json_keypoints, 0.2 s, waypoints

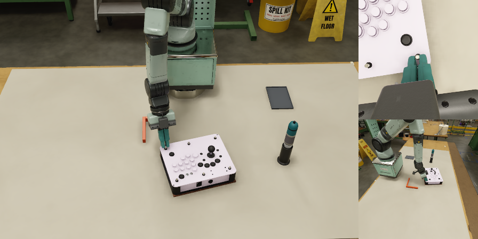R 427 -89 74, 40 10 -91, 25 -97 0, 6. Camera 1419 -57 1168, -71 2 -70, 2 100 0
{"arm": {"points": [379.6, -101.5, 183.5, 424.1, -76.5, 74.1, 430.7, -101.8, 74.1]}}

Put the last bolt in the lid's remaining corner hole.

{"arm": {"points": [379.6, -101.5, 183.8, 424.9, -79.4, 74.5, 430.0, -98.9, 74.5]}}
